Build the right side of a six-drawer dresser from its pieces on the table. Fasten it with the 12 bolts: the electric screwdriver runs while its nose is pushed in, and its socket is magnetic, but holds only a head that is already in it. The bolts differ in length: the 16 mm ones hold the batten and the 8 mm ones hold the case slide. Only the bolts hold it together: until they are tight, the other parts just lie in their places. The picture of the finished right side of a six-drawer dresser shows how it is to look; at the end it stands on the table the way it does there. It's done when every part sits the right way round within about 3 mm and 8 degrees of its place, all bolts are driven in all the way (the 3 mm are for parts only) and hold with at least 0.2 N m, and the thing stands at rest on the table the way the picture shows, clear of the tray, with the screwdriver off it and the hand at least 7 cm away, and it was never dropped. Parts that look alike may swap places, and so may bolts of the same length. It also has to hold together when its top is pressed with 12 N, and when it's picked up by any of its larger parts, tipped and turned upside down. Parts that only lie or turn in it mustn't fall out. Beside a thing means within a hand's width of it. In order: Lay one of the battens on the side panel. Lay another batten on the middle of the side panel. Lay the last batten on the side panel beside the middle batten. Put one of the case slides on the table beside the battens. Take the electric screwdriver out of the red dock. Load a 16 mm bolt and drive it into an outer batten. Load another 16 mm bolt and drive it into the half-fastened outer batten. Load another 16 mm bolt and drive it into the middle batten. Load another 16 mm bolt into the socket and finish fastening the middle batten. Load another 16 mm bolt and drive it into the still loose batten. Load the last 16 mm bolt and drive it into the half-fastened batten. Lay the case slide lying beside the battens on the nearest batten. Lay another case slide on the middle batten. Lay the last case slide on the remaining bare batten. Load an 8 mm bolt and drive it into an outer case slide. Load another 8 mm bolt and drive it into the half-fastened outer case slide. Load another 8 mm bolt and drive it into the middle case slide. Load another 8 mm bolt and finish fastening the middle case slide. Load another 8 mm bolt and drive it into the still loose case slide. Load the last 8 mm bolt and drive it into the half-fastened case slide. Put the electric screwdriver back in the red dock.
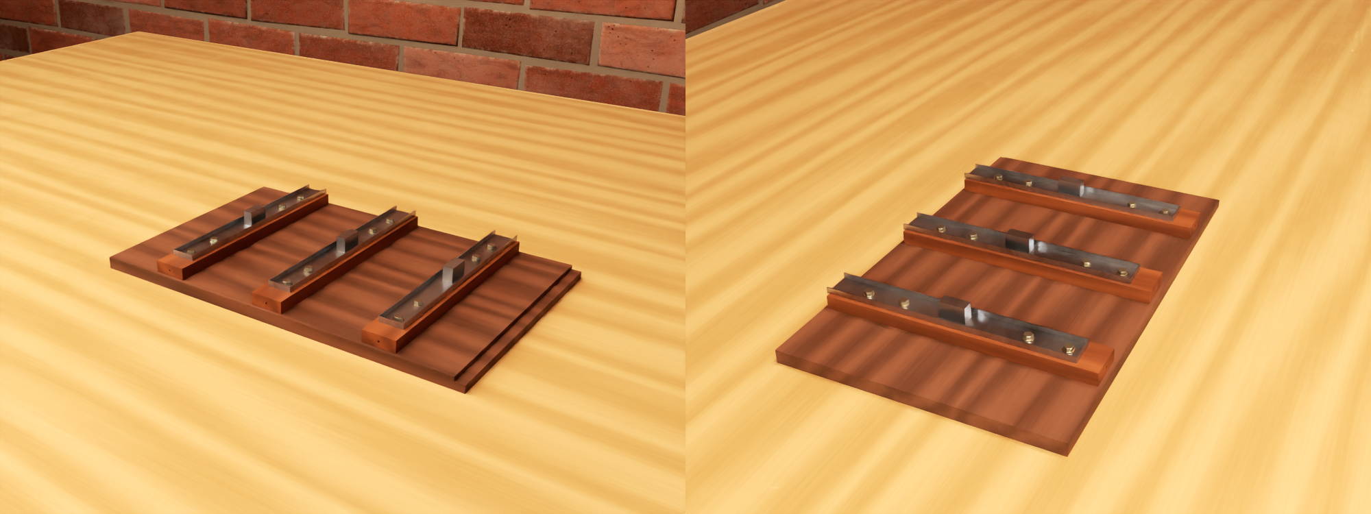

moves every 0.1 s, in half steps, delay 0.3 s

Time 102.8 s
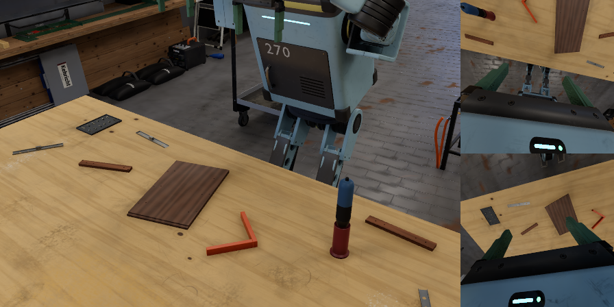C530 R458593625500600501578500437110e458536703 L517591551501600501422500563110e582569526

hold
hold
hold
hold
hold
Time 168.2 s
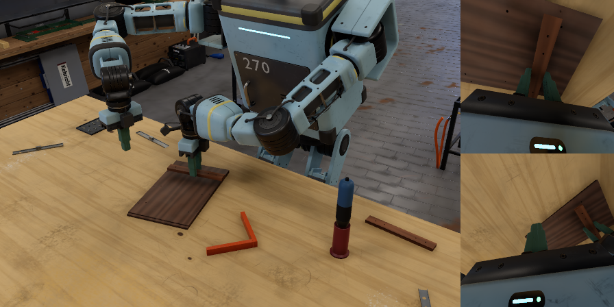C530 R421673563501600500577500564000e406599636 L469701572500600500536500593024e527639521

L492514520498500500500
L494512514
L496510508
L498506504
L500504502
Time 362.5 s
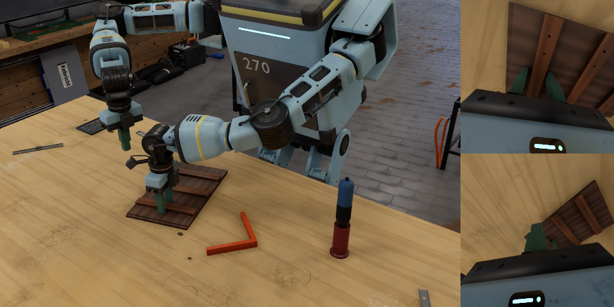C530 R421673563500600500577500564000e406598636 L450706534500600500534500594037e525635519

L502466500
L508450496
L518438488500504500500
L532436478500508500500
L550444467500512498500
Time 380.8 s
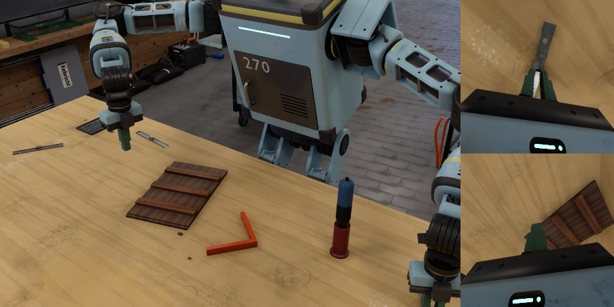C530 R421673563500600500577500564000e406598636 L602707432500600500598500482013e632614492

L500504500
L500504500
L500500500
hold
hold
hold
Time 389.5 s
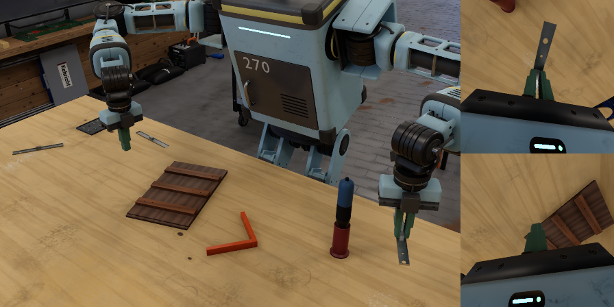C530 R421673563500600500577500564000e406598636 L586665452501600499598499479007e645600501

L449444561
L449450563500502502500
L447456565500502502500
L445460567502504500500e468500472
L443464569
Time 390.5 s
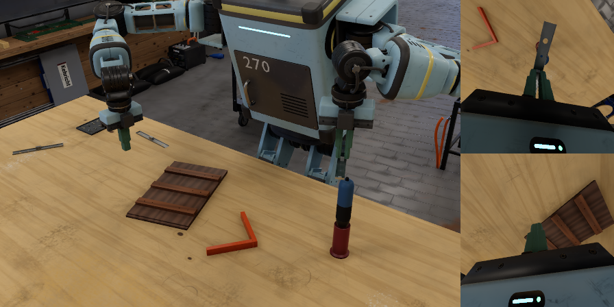C530 R421674563500600500577500564000e406598636 L558638489500600500597500475007e631600490

L443512565502504502500
L443522567
L441524567500502500500e404514471
L443532567500502500500
L445538567500502500500
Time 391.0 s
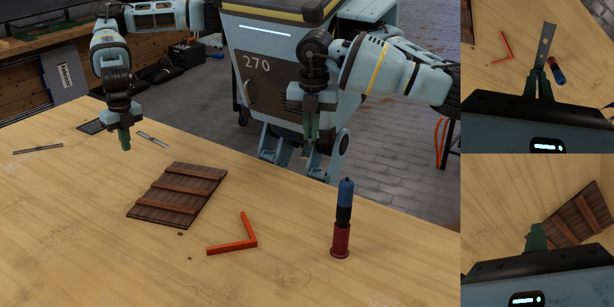C530 R421674563500600500577500564000e406597636 L544638507500600500596500472007e615602482

L447546567500504502500
L451552563
L451556561502502500500
L451558561502502500500
L453562559
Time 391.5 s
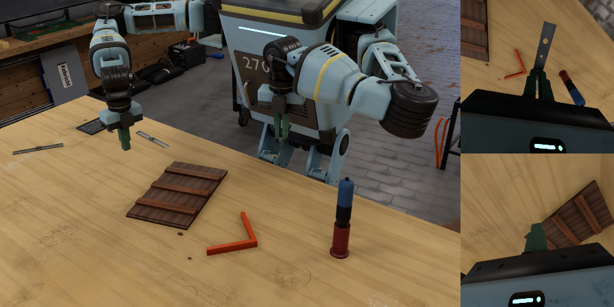C530 R421673563500600500577500564000e406598636 L529648525500600499595499470007e588608478

L457562555500502502500
L461566553
L463570551500502500500
L461570549500502500500
L459570547500502502500
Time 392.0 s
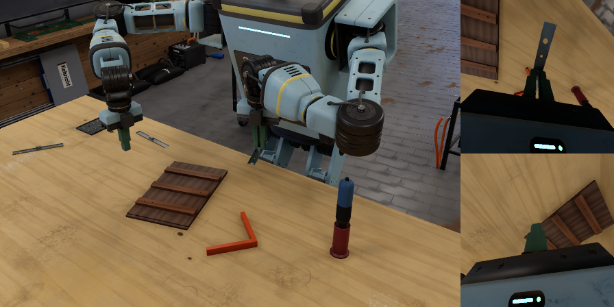C530 R421673563500600500577500564000e406598636 L517664542500600500595500468007e566620483

L461572545500502502500
L463572545
L467574542500502502500
L469572540
L476566532500502500500
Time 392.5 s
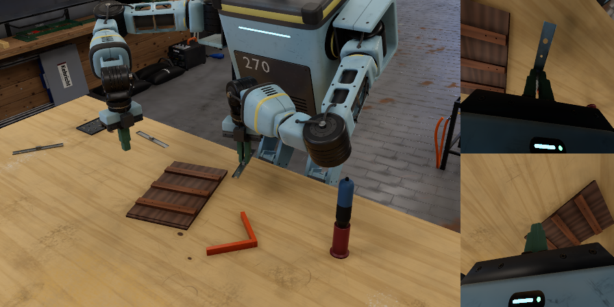C530 R421673563500600500577500564000e406598636 L505686557501600500594499466007e550635496

L482552520
L490536510
L496518504
L500508500
hold
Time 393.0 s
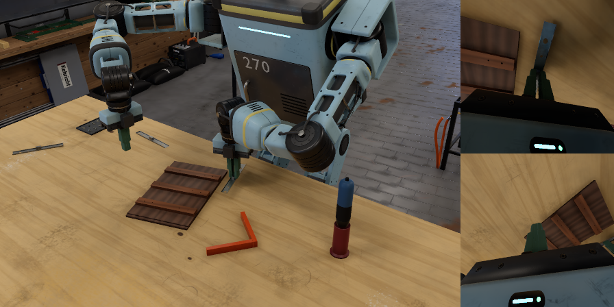C530 R421673563500600500577500564000e406598636 L499702565501600500594499465007e546642504

hold
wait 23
L500502502
L500504502
L500504504
L500504502500500502500
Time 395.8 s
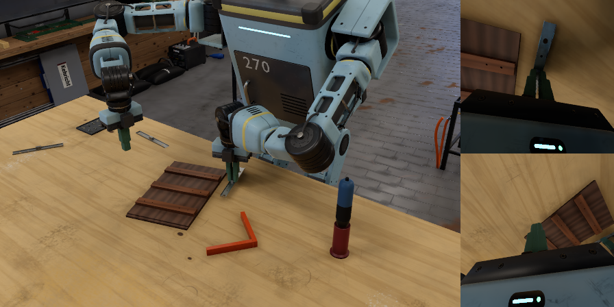C530 R421673563500600500577500564000e406598636 L499705566500600500594500465007e546644505

L500506502
L500506500
L500504500
L500504500
L500504500
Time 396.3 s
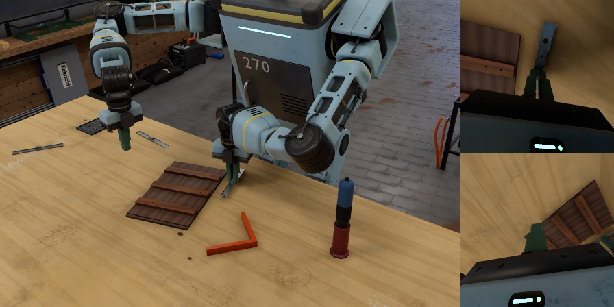C530 R421673563500600500577500564000e406598636 L499706566500600500594500465007e546644506

L500504500
L500504500
L502504500
L502504500
L502506500
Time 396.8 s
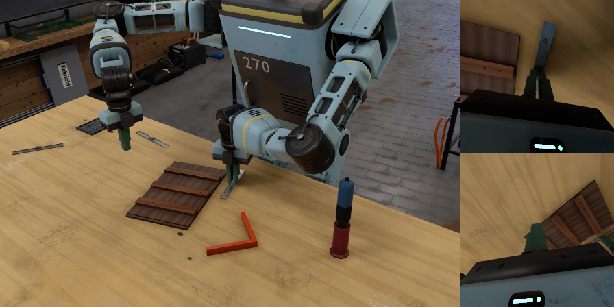C530 R421673563500600500577500564000e406598636 L499707566499600500594500465007e546645506

L500500500
hold
hold
hold
hold
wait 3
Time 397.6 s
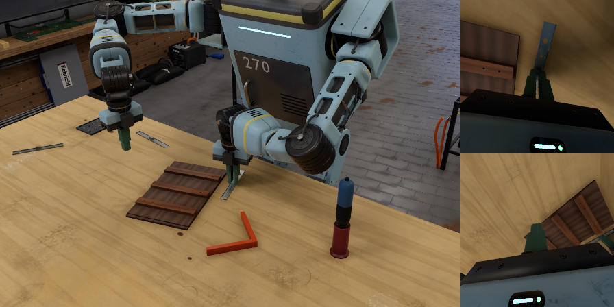C530 R421673563500600500577500564000e406598636 L499707566500600500594500465007e546645506

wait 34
L500500498500500500515
L502500498500500500513
hold
hold
L500498502
L498494502
L498484500
L500472500
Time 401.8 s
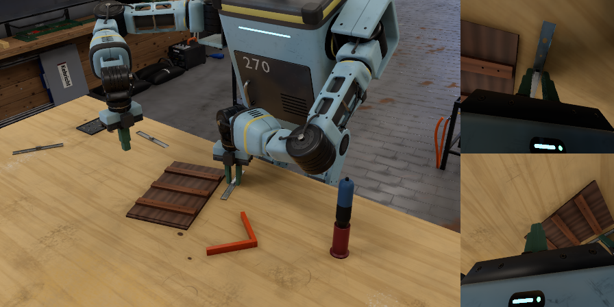C530 R421673563500600500577500564000e406598636 L499707566500600500594500465020e547645506

L500460500
L500454500498500498500
L500454500
L498464500
L500478500
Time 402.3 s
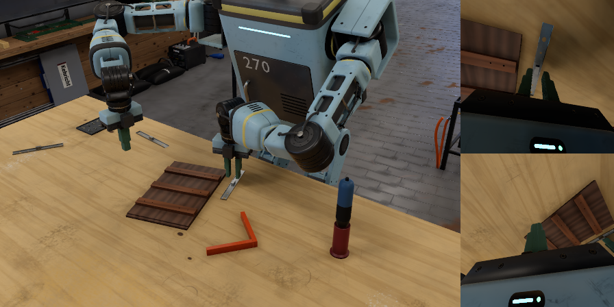C530 R421673563500600500577500564000e406598636 L499700566500600500594500465020e546643505

L500490500
hold
hold
hold
hold
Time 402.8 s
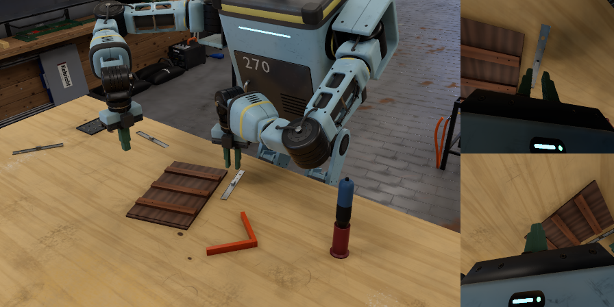C530 R421673563500600500577500564000e406598636 L499693566500600499594499465020e543639504

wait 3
B499498500
B498493500
L500500502 B496486500
B495480500
B493475500
B492471500
B491468500
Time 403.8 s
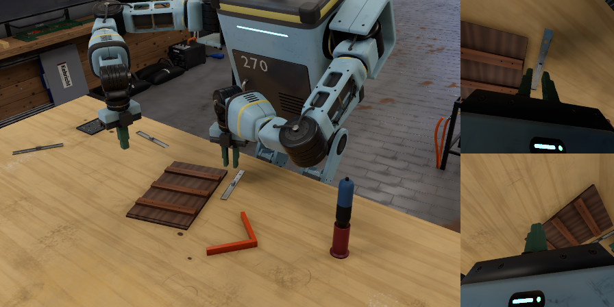C530 R419673566500600500577500564000e404598638 L496693569500600499594500465020e542639506

B490466499
B490466499
B490467500
B491469500
B492471500
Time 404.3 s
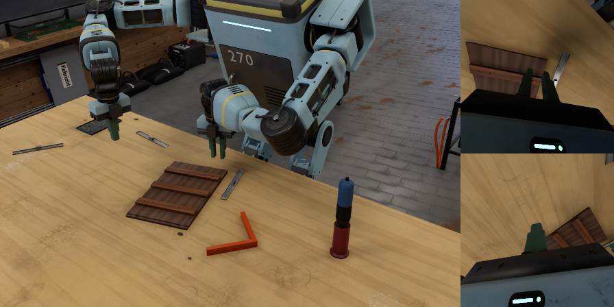C530 R407673583500600500577500564000e392598656 L485693586500600499594499465020e529639523

B493475500
B494481500
B496487500
B498493500
hold
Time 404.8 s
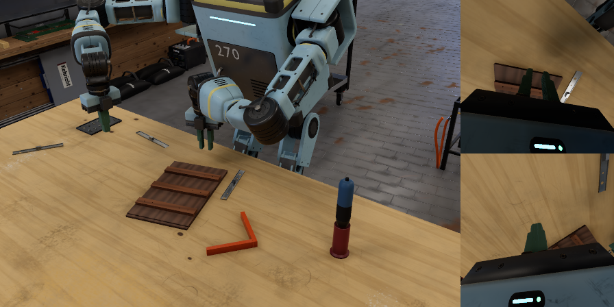C530 R398674595500600500577500564000e384598668 L476693599500600499594499465020e521639536

hold
hold
hold
hold
hold
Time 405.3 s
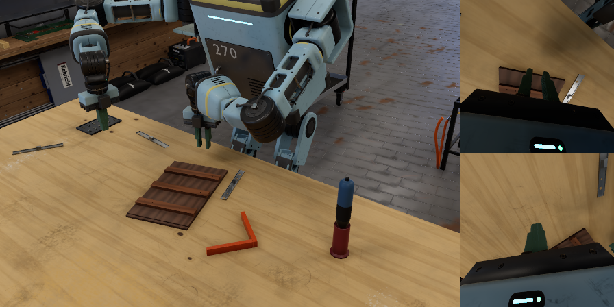C530 R398673596500600500577500564000e383598669 L475693600500600499594499465020e520639537

hold
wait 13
L502498494500498500540
L506494484500496500500
L512490468500490500500
L519484448500482500500
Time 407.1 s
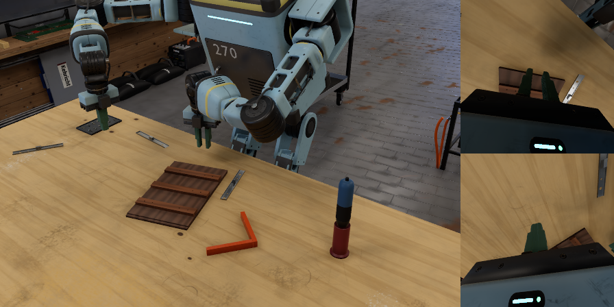C530 R398673597500600500577500564000e383598670 L475693599500600499594499465020e520639537

L525478432500476500500
L531474420500474500500
L535472415500472500500
L537474417500470500500
L539474419500470500500
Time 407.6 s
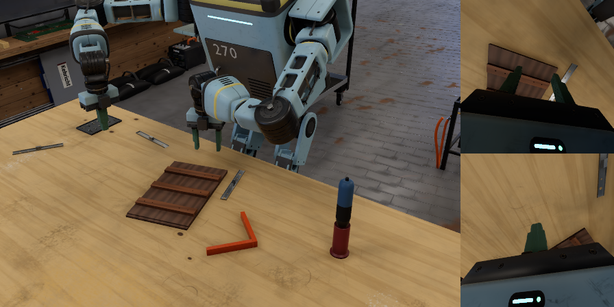C530 R398673597500600500577500564000e383598670 L480689587500600499598500480060e528637530

L541474419500472500500
L543472421500470500500
L545470423500470498500
L545470423500470498500
L547470421500470500500
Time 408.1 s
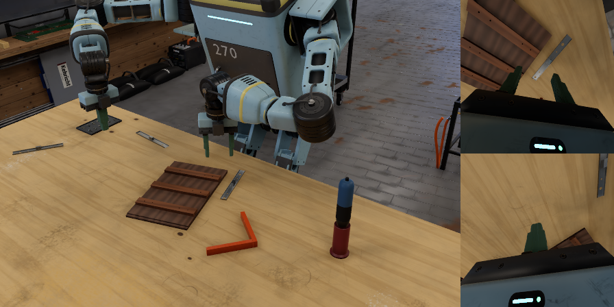C530 R398673597500600500577500564000e383598670 L491681562500600500599500510060e555629517

L549470421500468500500
L551470423500468500500
L551472427500468500500
L553470431500470500500
L557470435500470498500e568462511
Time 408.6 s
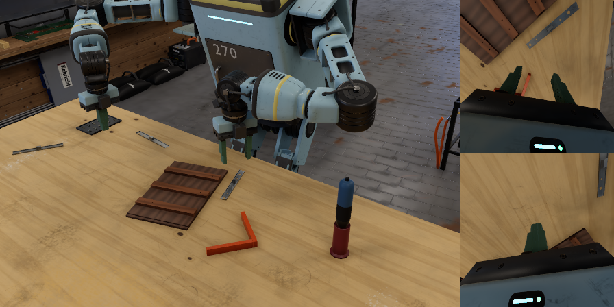C530 R398673597500600500577500564000e383598670 L504672540500600500592500539060e577620515

L559468435500468498500
L561468437500468500500
L563468439500468500500
L563470441500470500500
L563468439500468500500
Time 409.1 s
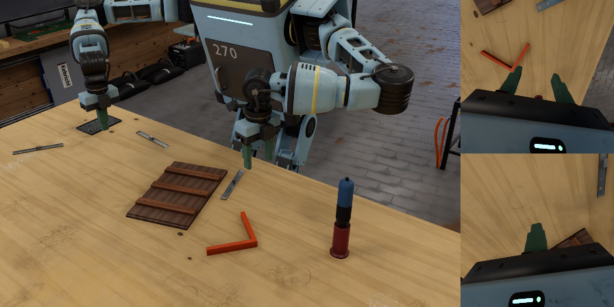C530 R398673597500600500577500564000e382598670 L519664521500600500576500565060e597610519

L565468443500468500500
L569468445500468498500
L569468449500470498500
L569468451500470500500
L569468451498468500500
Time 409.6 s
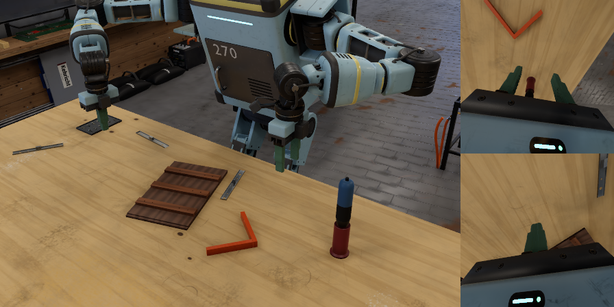C530 R398673597500600500577500564000e382598670 L535656507500600500556500583060e609604524

L571470453498468500500
L569474459500470500500
L565476465500474498500
L552482473500480498500
L534486481500486500500
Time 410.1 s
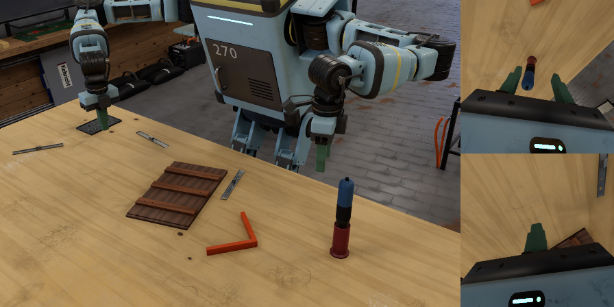C530 R398673597500600500577500564000e382598670 L556647492499600500527500596060e621598533

L518492488500492500500
hold
hold
hold
hold
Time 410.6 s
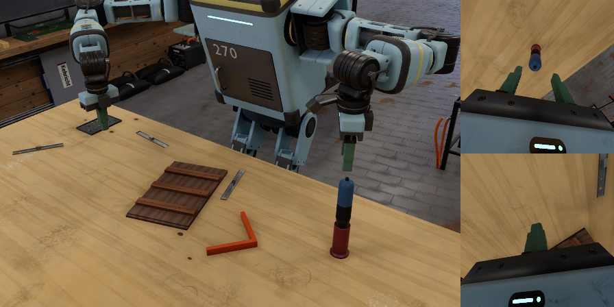C530 R398673597500600500577500564000e382598670 L564643487500600500515500599060e623596536

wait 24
L502506498
L502514498
L502526496
L502538496
L504552496
